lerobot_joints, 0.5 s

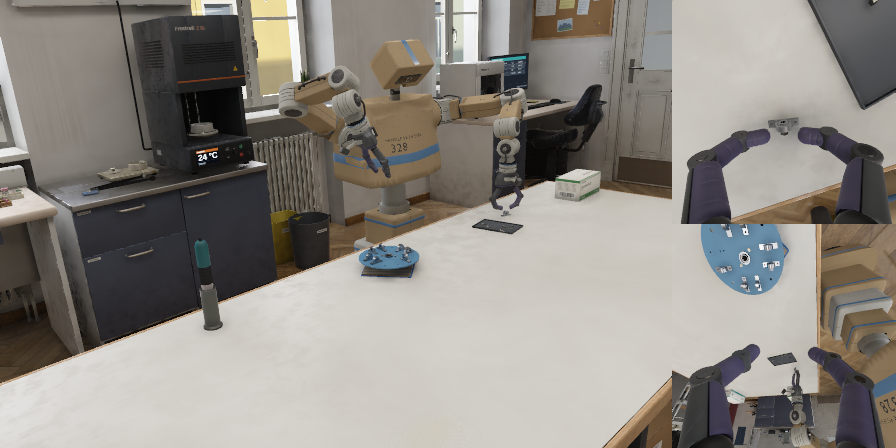R joints 163 62 -141 96 -83 49 -45, 350 -399 275, 10 43 -90, -97 25 1, 56, tips 0 -36 146, 0 36 146. L joints 103 19 -113 95 -70 8 -129, 407 182 23, -1 -1 -100, -41 -91 1, 28, tips 0 23 130, 0 -22 131. Torso joints 406. Base. Camera 1531 -1530 643, -74 59 -31, 64 77 -7
{"right_j1.pos": 162.8, "right_j2.pos": 61.6, "right_j3.pos": -141.2, "right_j4.pos": 96.2, "right_j5.pos": -83.1, "right_j6.pos": 48.9, "right_j7.pos": -45.4, "right_grip.pos": 44, "right_thumb_x.pos": 0.0, "right_thumb_y.pos": -36.5, "right_thumb_z.pos": 146.4, "right_index_x.pos": 0.0, "right_index_y.pos": 36.2, "right_index_z.pos": 146.0, "left_j1.pos": 102.5, "left_j2.pos": 19.3, "left_j3.pos": -112.8, "left_j4.pos": 94.7, "left_j5.pos": -69.5, "left_j6.pos": 7.6, "left_j7.pos": -129.0, "left_grip.pos": 22, "left_thumb_x.pos": 0.0, "left_thumb_y.pos": 22.6, "left_thumb_z.pos": 129.6, "left_index_x.pos": 0.0, "left_index_y.pos": -22.1, "left_index_z.pos": 130.6, "t1.pos": 406.0, "forward.pos": 0.0, "left.pos": 0.0, "turn_left.pos": 0.0}

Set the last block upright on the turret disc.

{"right_j1.pos": 162.8, "right_j2.pos": 61.5, "right_j3.pos": -141.2, "right_j4.pos": 96.2, "right_j5.pos": -83.2, "right_j6.pos": 48.9, "right_j7.pos": -45.3, "right_grip.pos": 45, "right_thumb_x.pos": 0.0, "right_thumb_y.pos": -36.4, "right_thumb_z.pos": 146.4, "right_index_x.pos": 0.0, "right_index_y.pos": 36.5, "right_index_z.pos": 146.1, "left_j1.pos": 99.7, "left_j2.pos": 18.8, "left_j3.pos": -113.6, "left_j4.pos": 92.8, "left_j5.pos": -68.3, "left_j6.pos": 5.4, "left_j7.pos": -126.8, "left_grip.pos": 23, "left_thumb_x.pos": 0.0, "left_thumb_y.pos": 22.6, "left_thumb_z.pos": 129.6, "left_index_x.pos": 0.0, "left_index_y.pos": -22.1, "left_index_z.pos": 130.5, "t1.pos": 406.0, "forward.pos": 0.0, "left.pos": 0.1, "turn_left.pos": 0.0}
